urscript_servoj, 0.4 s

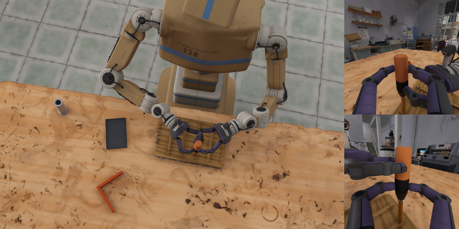R joints 54 28 -83 101 17 -14 142, 506 32 146, 63 78 0, 78 -63 0, 24, tips 0 -20 130, 0 20 129. L joints 25 17 -21 110 -36 -15 129, 502 31 188, 60 -80 0, -80 -60 0, 24, tips 0 20 145, 0 -21 146. Torso joints 387. Base. Camera 995 -35 1742, -37 -4 -93, -16 99 2
servoj([0.9381, 0.4919, -1.4459, 1.7714, 0.3000, -0.2515, 2.4775]) # right
rq_move(206) # right
set_thumb([0.000, -0.020, 0.130]) # right
set_index([0.000, 0.020, 0.129]) # right
servoj([0.4422, 0.3047, -0.3626, 1.9224, -0.6343, -0.2580, 2.2567]) # left
rq_move(206) # left
set_thumb([0.000, 0.020, 0.145]) # left
set_index([0.000, -0.021, 0.146]) # left
set_torso([0.387])
set_base([0.000, 0.000, 0.0000])

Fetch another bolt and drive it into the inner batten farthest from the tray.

servoj([0.9390, 0.4898, -1.4462, 1.7687, 0.2992, -0.2504, 2.4764]) # right
rq_move(236) # right
set_thumb([0.000, -0.007, 0.123]) # right
set_index([0.000, 0.000, 0.118]) # right
servoj([0.4421, 0.3042, -0.3636, 1.9214, -0.6350, -0.2580, 2.2554]) # left
rq_move(174) # left
set_thumb([0.000, 0.029, 0.145]) # left
set_index([0.000, -0.029, 0.146]) # left
set_base([0.000, 0.000, 0.0001])
